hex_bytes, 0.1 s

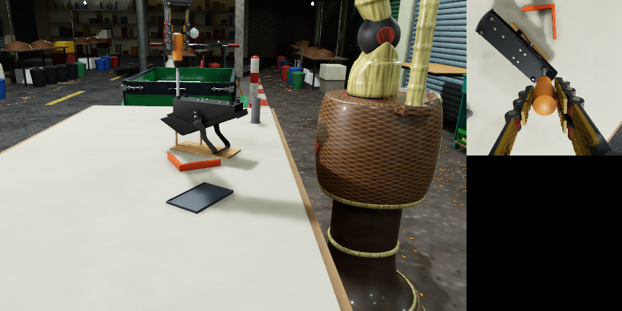R -178 49 1279, -5 100 2, -92 -3 -38, 36. Base. Camera 400, 0 31 95, 100 -1 0

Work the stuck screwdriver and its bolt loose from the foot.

800800800800800800D86800800800
